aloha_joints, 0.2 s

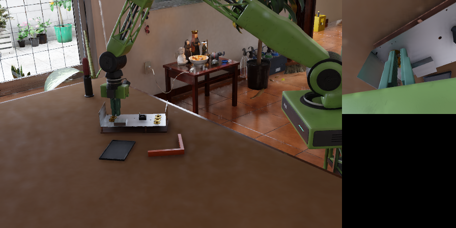R joints 16 51 100 10 29 -95, 867 -202 35, 3 8 -100, -94 33 0, 9. Torso joints 632. Base. Camera 624 1420 725, 0 -92 -39, -100 1 -4
[0.271, 0.884, 1.742, 0.173, 0.514, -1.660, 0.09, 0.632, 0.000, 0.000, 0.000]

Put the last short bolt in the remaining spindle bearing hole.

[0.271, 0.884, 1.742, 0.175, 0.515, -1.663, 0.10, 0.632, 0.000, 0.000, 0.000]
